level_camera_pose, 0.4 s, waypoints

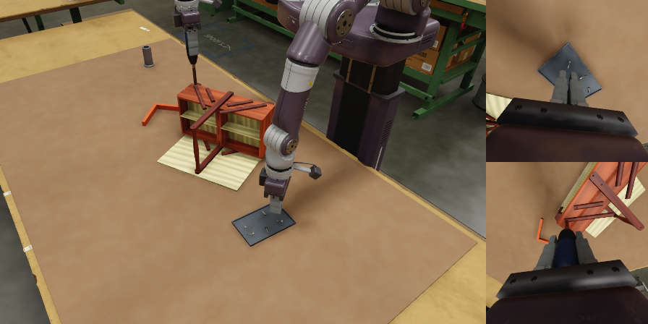R -160 496 1141, 1 100 0, 34 0 -94, 34. L 87 745 704, 0 100 0, -31 0 -95, 8. Base. Camera 802, 0 64 77, 100 0 0
R460624535501600500534500406034 L522686426500600500469500405008 B500500500

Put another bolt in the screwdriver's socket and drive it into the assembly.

R460625535502600500534499406000 L522686426500600500470500405009
